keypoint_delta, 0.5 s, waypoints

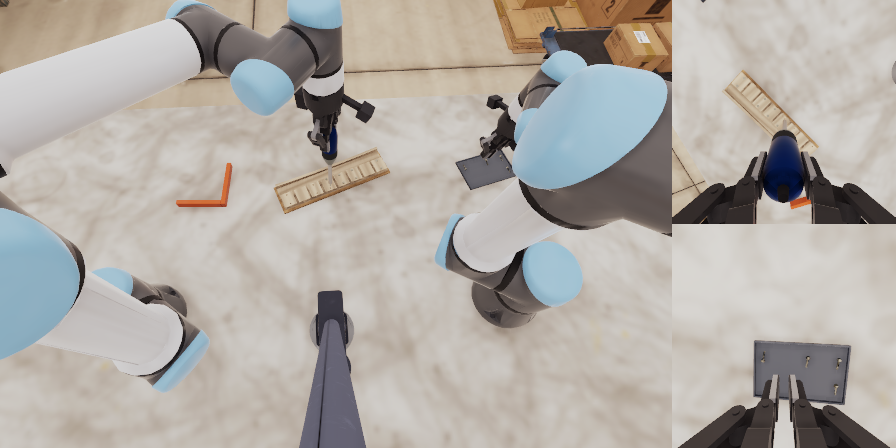R 410 757 554, -10 99 5, 93 7 35, 10. L -17 596 476, 4 100 0, -35 1 -94, 36. Camera 841, 0 91 41, 100 0 0

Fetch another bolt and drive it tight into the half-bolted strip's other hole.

R514545517523504491525499483 L500507500503499509497500491
